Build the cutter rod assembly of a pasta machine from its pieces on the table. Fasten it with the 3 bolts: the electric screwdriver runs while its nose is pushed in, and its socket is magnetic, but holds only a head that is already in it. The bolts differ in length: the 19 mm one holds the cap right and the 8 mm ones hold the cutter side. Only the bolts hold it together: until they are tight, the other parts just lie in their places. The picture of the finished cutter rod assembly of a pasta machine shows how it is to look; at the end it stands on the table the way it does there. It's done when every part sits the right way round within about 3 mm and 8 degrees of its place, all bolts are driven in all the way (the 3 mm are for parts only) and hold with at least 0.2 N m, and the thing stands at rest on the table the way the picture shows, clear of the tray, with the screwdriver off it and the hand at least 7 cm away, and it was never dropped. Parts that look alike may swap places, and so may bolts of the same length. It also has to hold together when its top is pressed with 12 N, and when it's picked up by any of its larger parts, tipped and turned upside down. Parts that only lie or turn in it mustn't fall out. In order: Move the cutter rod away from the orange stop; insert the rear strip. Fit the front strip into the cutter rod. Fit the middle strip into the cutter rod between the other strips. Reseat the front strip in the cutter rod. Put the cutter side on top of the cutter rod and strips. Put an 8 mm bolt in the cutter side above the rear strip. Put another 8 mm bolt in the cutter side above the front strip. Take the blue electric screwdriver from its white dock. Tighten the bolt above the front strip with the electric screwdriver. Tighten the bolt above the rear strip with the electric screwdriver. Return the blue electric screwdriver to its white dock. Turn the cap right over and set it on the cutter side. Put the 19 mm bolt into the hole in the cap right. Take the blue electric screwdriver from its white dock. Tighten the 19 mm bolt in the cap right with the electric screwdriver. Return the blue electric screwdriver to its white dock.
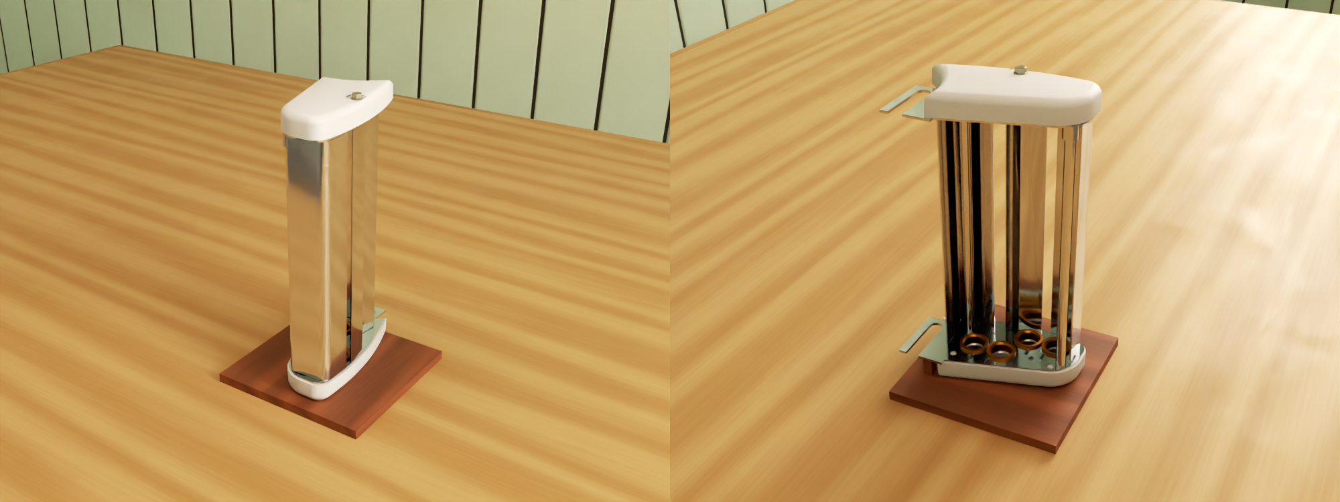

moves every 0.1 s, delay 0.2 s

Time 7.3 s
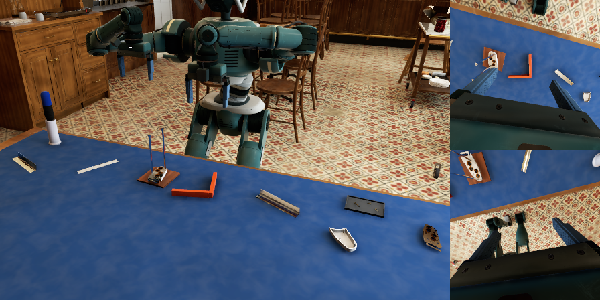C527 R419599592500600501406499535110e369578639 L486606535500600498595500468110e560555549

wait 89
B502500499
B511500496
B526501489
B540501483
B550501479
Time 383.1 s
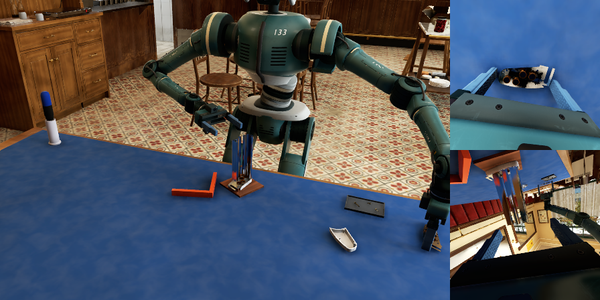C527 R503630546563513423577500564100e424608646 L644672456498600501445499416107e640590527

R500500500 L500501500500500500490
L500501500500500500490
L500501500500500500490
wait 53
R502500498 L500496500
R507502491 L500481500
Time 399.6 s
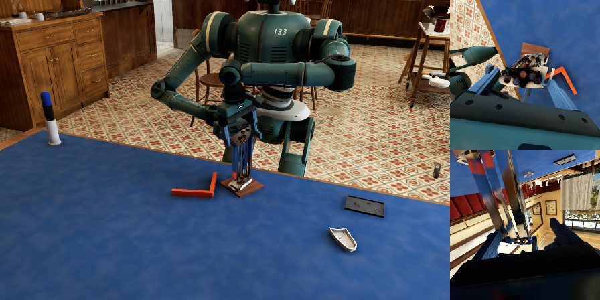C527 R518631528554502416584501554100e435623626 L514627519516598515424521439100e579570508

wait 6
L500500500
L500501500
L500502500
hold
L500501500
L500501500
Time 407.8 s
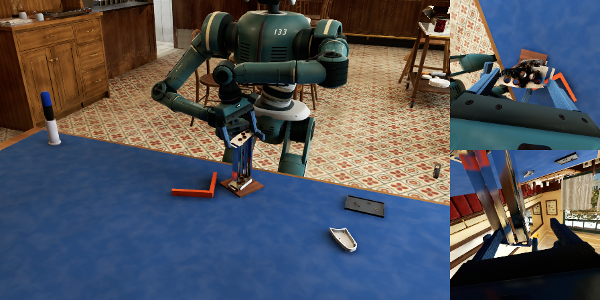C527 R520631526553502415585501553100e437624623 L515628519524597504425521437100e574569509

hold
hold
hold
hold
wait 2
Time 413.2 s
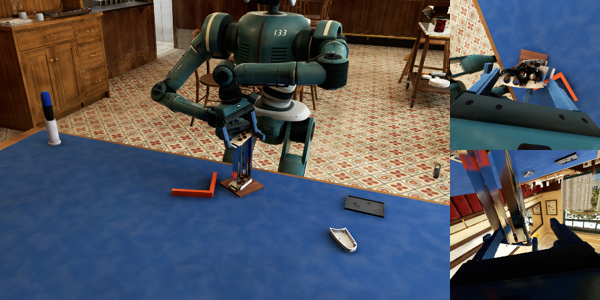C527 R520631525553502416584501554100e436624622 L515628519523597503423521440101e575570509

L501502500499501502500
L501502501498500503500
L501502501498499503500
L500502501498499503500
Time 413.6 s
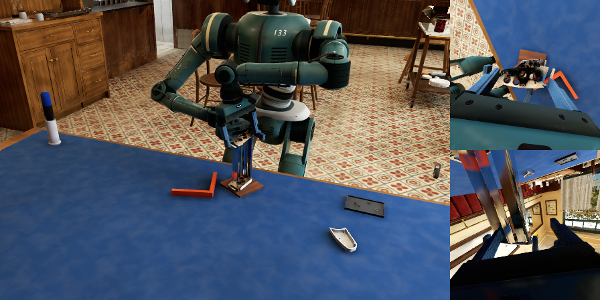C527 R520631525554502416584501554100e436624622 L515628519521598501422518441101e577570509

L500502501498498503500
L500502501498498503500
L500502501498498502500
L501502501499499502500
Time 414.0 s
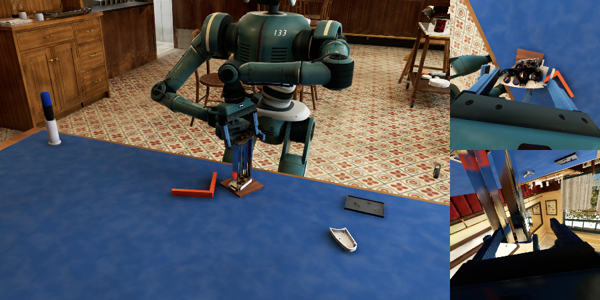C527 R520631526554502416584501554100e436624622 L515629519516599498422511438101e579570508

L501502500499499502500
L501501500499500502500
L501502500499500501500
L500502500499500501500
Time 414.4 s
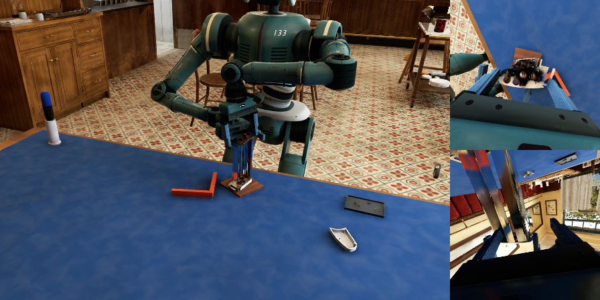C527 R520631526554502416584501554100e436624622 L515629519513599495423507437101e580570508

L500502501499500501500
L501502500499500502500
L501502500499500502500
hold
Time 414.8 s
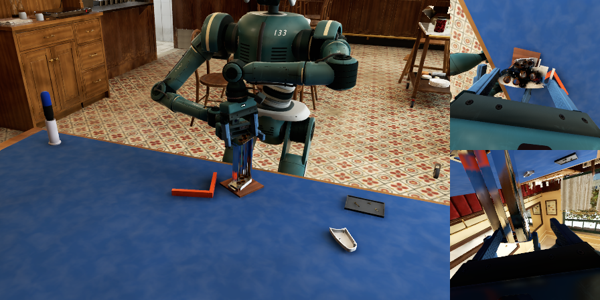C527 R520631526554502416584501554100e436624622 L515629519511599493422504437101e581570508

L500501501499500501500
hold
hold
hold
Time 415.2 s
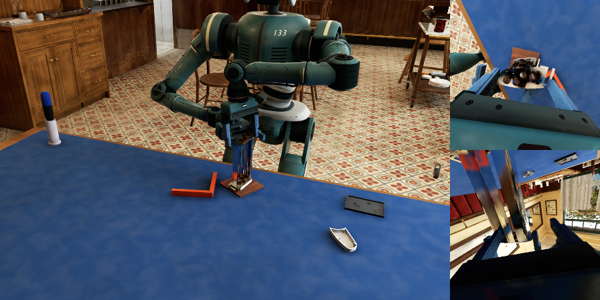C527 R520631525554502416584501554100e436624622 L515630519509599492422501437101e582570508

hold
Le501511501
hold
hold
L500502501
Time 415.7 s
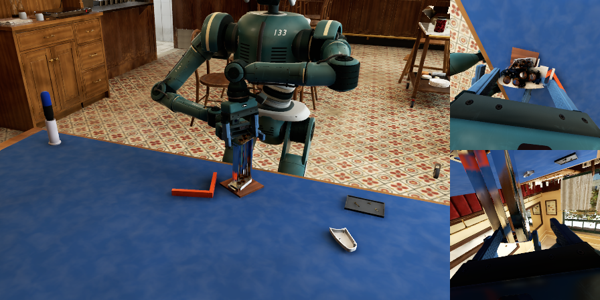C527 R520631525554502416584501554100e437623623 L515629519509599492423501437101e582572508

L500502501501500500490
L500501501
L500501501500500500500
L501501501500500499500
L501501501499500498500
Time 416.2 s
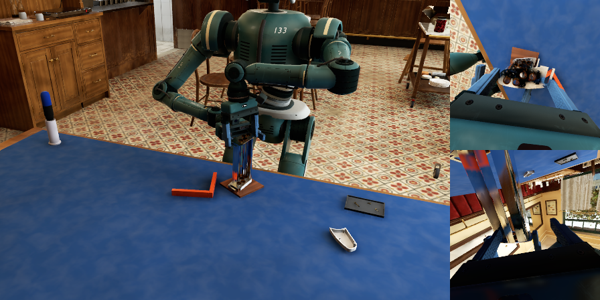C527 R520631525554502416584501554100e437624623 L515630519508599492423501437101e582573508

hold
L500502501499500498500
hold
hold
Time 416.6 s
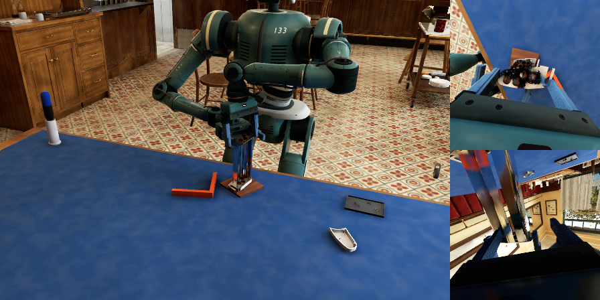C527 R520631525554502416584501554100e437623623 L515630519510599490423502437100e581572508

hold
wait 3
Le500507501
L501501501
hold
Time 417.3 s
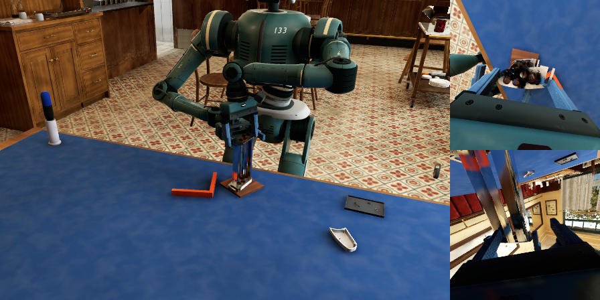C527 R520631525554502416584501554100e438623624 L515630519511599490423502436100e580573508

hold
hold
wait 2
R498501503500497500500
R495501509501493500500
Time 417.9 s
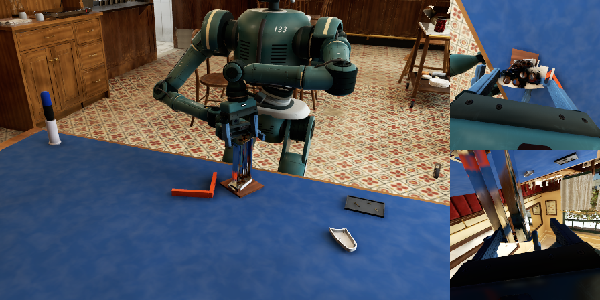C527 R520631525554502416584501554100e438623624 L515630519511599490423502437100e581574508

R493501514501490501500
R494498515501489501500 L500502500500500499500
R498496515501490500500
R503492512500492500500 L501501500
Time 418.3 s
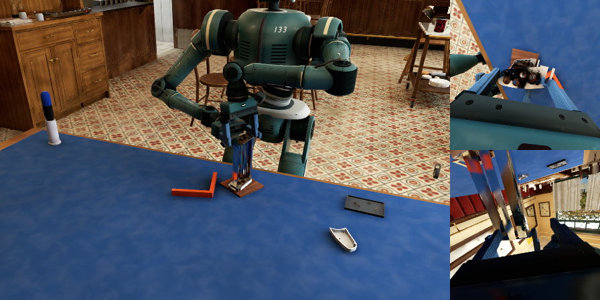C527 R518631530564504423577501564100e434620629 L515630519511599490423502437100e580574508

R507491508500495500500 L501501500
R508493503
R506497501500499500500
hold
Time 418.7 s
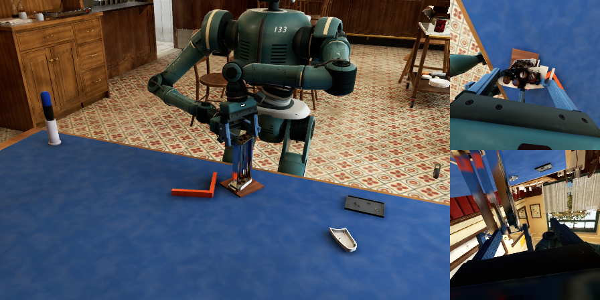C527 R520628534570504428572501570100e431617628 L515630519511599490423502437100e580574508

hold
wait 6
R500499500
R501499499
R501499499
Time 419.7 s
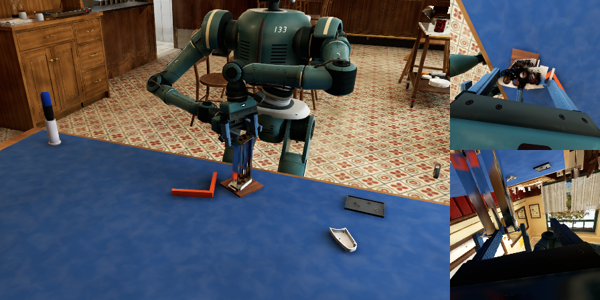C527 R520627534570504429571501570100e431617627 L515630519511599490423502437100e580574508

R501499499
hold
R501500500500500501500
R501500499
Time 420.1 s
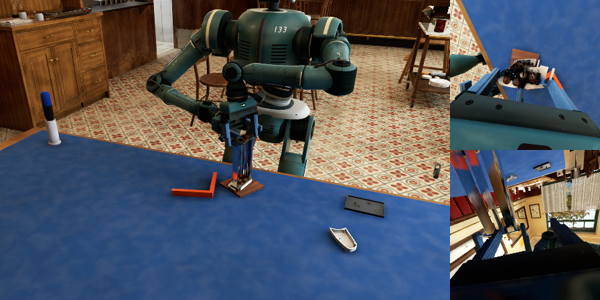C527 R520627534570504429571501570100e431617627 L515630519511599490423502437100e580574508

R501500499500500500500
hold
hold
hold
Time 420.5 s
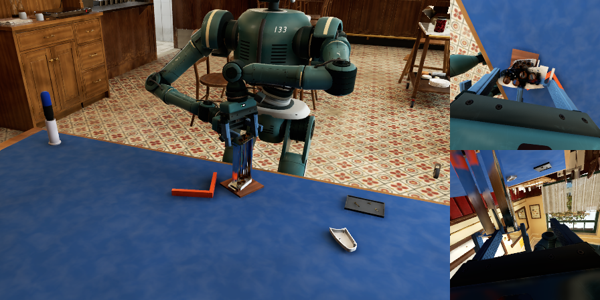C527 R521627533570504428572501570100e430616626 L515630519512599489423502437100e580574508

R501500499
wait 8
Re497498495
hold
hold
hold
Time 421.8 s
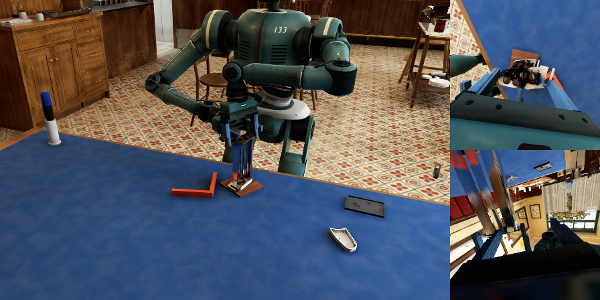C527 R521627533570504428572501570100e430616625 L515630519512599489423502437100e580574508

R501500499
hold
hold
hold
hold
hold
hold
hold
R501500499
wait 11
R500501499500501499500
R497502498499504499500
R495504496498506498500
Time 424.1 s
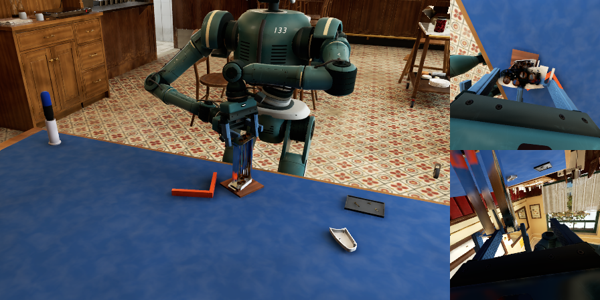C527 R521627533570504428572501570100e430616625 L515630519512599489423502437100e580574508

R497505493497507498500
R500505491498506498500
R502503491499504499500
R503501494
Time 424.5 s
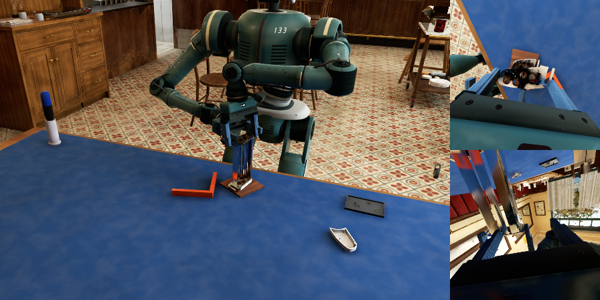C527 R520629531563500422578501563100e436623629 L515630519511599489423502437100e580574508

hold
hold
hold
R500500500500500500497
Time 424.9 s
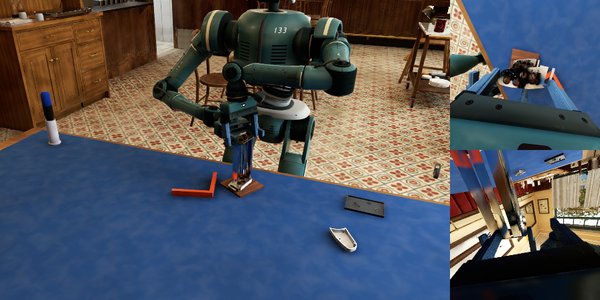C527 R521629529561499421579501561100e437624628 L515630519511599489423502437100e580574508

R500500500500500500496
L500502500
R501500500500500500497
L500501500
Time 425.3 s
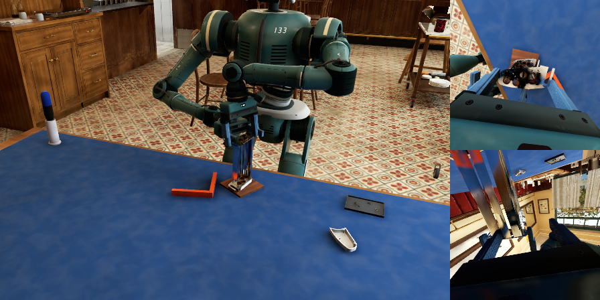C527 R520629529561499421579501561096e437624628 L515630519512599489423502437100e580574508

R501500500500499500497
hold
hold
hold
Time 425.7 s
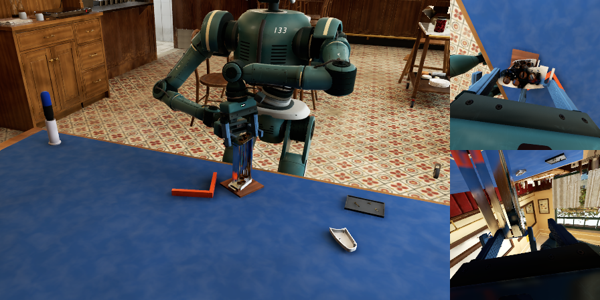C527 R520629529561499421579501561091e437624628 L515630519512599490423502437100e580574508

hold
hold
hold
hold
hold
hold
hold
hold
hold
hold
hold
hold
hold
hold
hold
L500501500
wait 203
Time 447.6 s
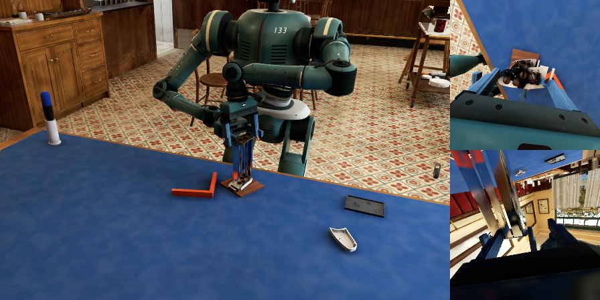C527 R520629529561499421579501561091e437624628 L515630519512599490423503437100e580574508

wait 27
R501500500500500500506
hold
R500500500
hold
hold
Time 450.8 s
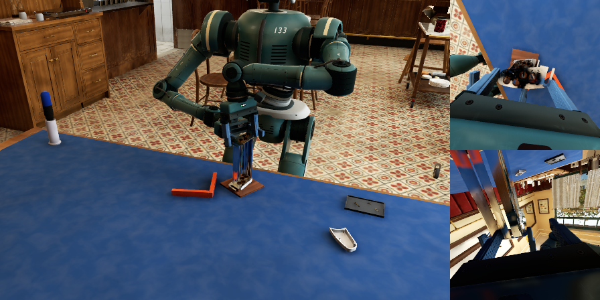C527 R521629529561499421579501561097e437624628 L515630519512599489423502437100e580574508

R500500499
R500500498
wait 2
R500500500500500500497
R500500500500500500496
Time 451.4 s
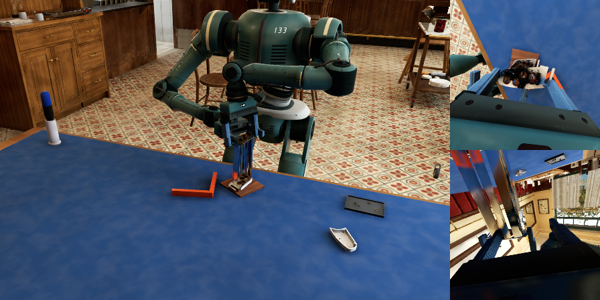C527 R521629529561499421579501561097e437624627 L515630519512599489423502437100e580574508

hold
R501500500500500500497
hold
R502500501500499500497
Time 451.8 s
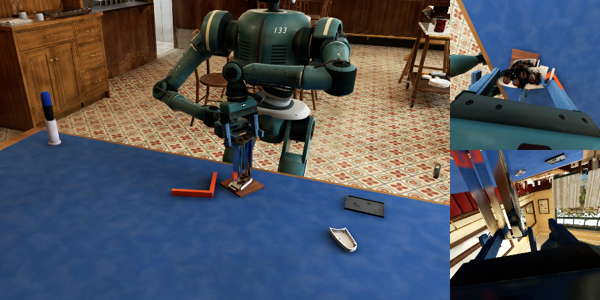C527 R520629528561499421579501561091e437623627 L515630519512599489423502437100e580574508

hold
R502500501
hold
hold
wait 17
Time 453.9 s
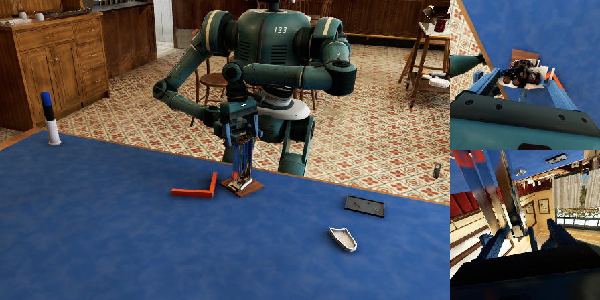C527 R520629528561499421579501561088e437623627 L515630519512599489423502437100e580574508

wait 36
R502500501500499500504
hold
hold
hold
hold
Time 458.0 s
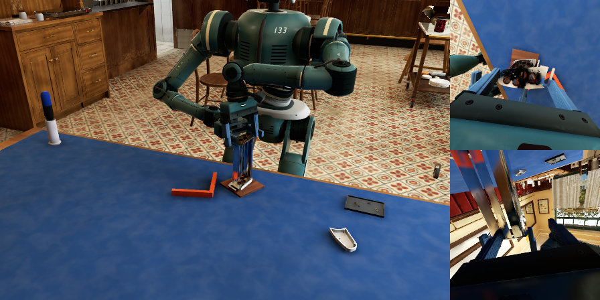C527 R521629529561499421579501561093e437624627 L515630519512599489423502437100e580574508

hold
hold
hold
hold
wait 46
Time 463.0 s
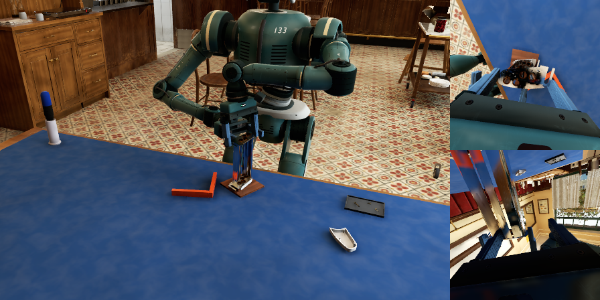C527 R521629529561499421579501561093e437624627 L515630519512599489423502437100e580574508

hold
hold
hold
hold
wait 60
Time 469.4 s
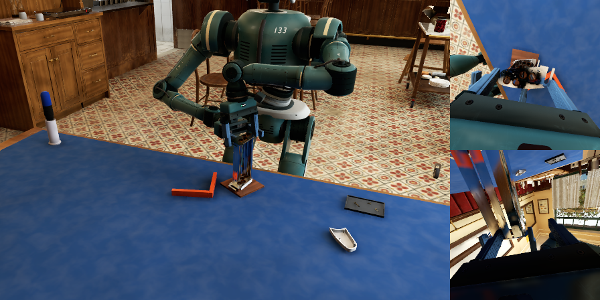C527 R521629529561499421579501561093e437624627 L515630519512599489423502437100e580574508

hold
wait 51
R501500500500500500506
hold
L500501500
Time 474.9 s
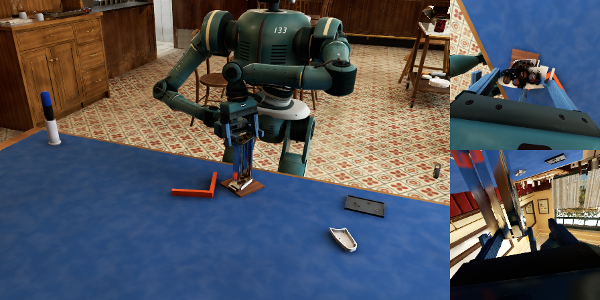C527 R521629529561499421579501561093e437624627 L515630519512599489423502437100e580574508

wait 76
L500502499
hold
hold
L501503500
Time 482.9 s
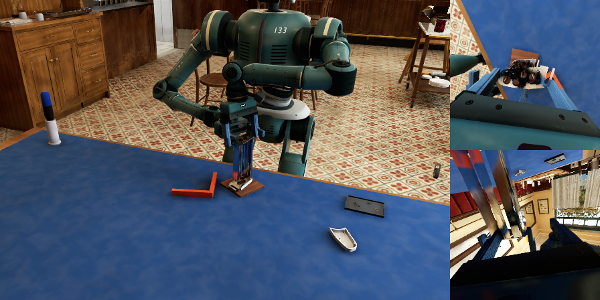C527 R521629529561499421579501561099e437624627 L515630519511599489423502437100e580574508

hold
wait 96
L501502500500500499500
L501502499499499499500
L501502499499499500500
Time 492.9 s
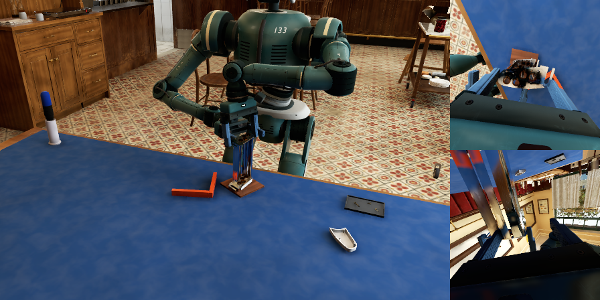C527 R521629529561499421579501561099e437624627 L515630519511599489423502437100e580574508

hold
hold
L501502499500500500500
hold
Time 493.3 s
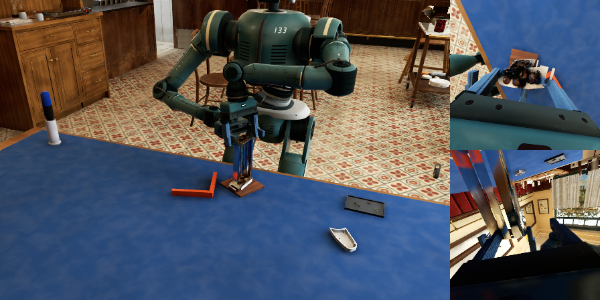C527 R521629529561499421579501561099e437624627 L515630519511599488423501436100e580574508

hold
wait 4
Le500510501
Re502502502
hold
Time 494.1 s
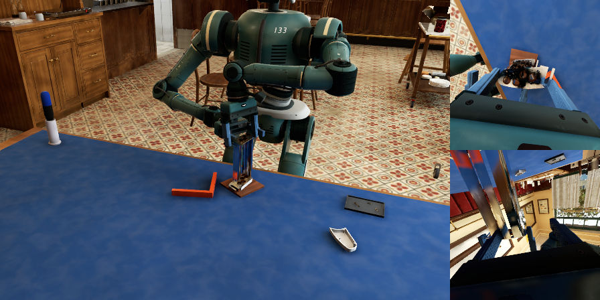C527 R521629529561499421579501561099e437624627 L515630519510599488423500436100e581575508

hold
hold
hold
R499500500500500500504
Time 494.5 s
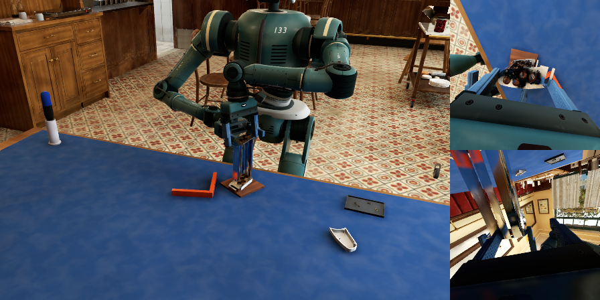C527 R521629529561499421579501561099e438624627 L515630519510599488423500436100e581576509

R496501505
R493501510500501500500
R497499512500501500497
R504498511500501499500
R509498510500502499500
